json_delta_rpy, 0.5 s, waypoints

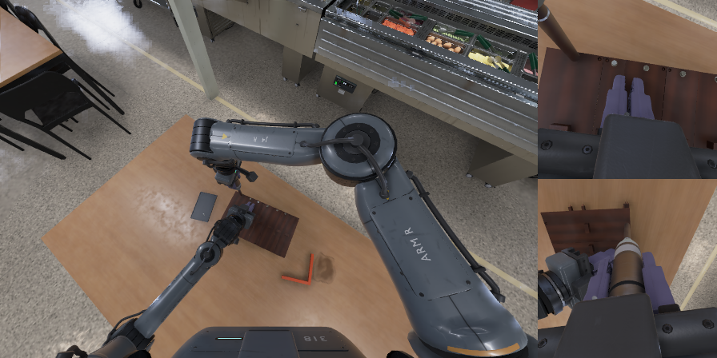R 457 127 324, 0 0 -100, 96 -27 -1, 34. L 398 81 174, 59 -27 -76, -42 -91 0, 8. Base. Head 0 68. Camera 217 0 938, 38 0 -93, 0 -100 0

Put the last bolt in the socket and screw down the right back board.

{"right": {"position": {"x": 1.0, "y": 0.2, "z": 29.9}, "rotation": {"roll": 0.3, "pitch": -0.1, "yaw": 0.0}, "grip": 0.00}, "left": {"position": {"x": -0.1, "y": 0.0, "z": -1.9}, "rotation": {"roll": 0.1, "pitch": 0.1, "yaw": -0.1}, "grip": 0.09}}
